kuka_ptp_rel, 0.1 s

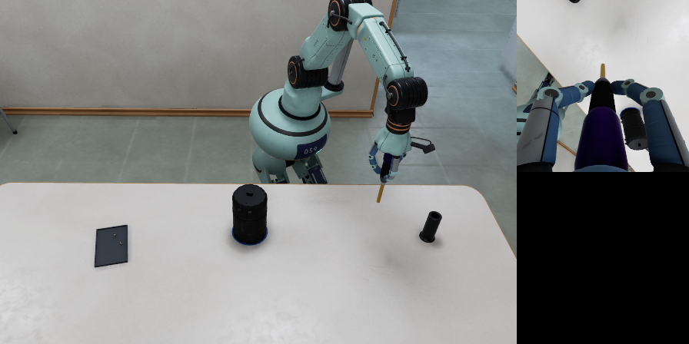R joints 16 20 77 3 73 73, 507 -139 278, 0 0 -100, 1 -100 0, 22, tips 0 -20 146, 17 10 146, -15 9 145. Torso joints 205. Base. Camera 1109 -948 1109, -63 41 -66, 53 85 1

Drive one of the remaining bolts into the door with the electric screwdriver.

PTP_REL {A1 2.32, A2 -1.02, A3 1.35, A4 0.63, A5 -0.27, A6 -0.77}
GRIP(24.3)
